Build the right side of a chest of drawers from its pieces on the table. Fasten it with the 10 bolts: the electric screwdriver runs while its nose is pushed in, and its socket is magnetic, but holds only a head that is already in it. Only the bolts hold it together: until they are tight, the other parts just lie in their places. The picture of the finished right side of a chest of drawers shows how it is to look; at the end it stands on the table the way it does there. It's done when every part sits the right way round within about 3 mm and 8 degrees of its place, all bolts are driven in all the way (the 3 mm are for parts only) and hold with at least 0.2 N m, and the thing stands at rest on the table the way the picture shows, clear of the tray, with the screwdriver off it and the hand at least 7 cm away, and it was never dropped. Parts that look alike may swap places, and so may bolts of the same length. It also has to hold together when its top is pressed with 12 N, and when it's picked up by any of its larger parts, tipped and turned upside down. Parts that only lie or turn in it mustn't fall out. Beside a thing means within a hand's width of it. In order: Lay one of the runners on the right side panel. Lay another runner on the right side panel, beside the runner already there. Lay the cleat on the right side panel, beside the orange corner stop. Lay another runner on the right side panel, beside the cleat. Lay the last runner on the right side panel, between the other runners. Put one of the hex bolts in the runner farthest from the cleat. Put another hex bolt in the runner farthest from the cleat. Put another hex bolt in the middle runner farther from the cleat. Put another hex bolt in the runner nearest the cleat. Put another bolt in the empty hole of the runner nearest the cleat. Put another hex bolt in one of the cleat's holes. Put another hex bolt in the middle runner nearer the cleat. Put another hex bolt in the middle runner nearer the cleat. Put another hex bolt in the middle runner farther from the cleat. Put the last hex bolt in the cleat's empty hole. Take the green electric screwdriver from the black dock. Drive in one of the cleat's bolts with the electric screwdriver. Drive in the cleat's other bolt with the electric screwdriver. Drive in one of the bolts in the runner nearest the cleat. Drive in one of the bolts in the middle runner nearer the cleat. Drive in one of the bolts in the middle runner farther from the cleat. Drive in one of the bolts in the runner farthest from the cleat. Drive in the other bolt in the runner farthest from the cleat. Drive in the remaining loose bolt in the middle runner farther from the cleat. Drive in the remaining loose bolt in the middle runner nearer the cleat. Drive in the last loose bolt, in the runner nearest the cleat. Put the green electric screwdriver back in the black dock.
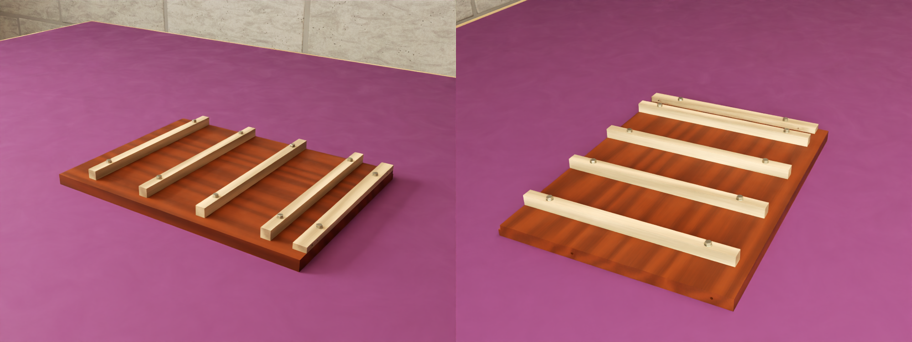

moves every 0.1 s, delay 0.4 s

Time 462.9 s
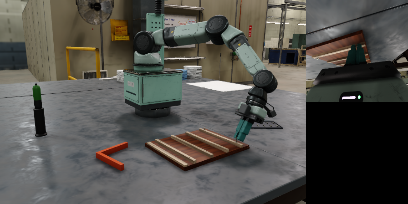C513 R578584465458588479543499410006e573484536

R500503500
R500502500
hold
hold
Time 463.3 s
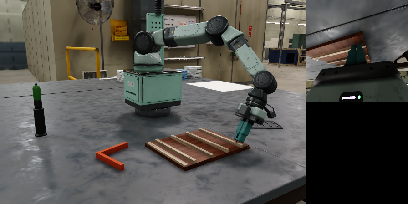C513 R578586466458588480543499410006e573485536

hold
hold
hold
hold
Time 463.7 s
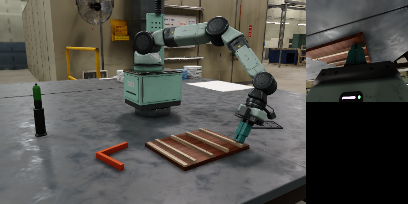C513 R578586466458588479543499410006e573485536

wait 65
R500500500500500500514
R500500500500500500508
hold
hold
hold
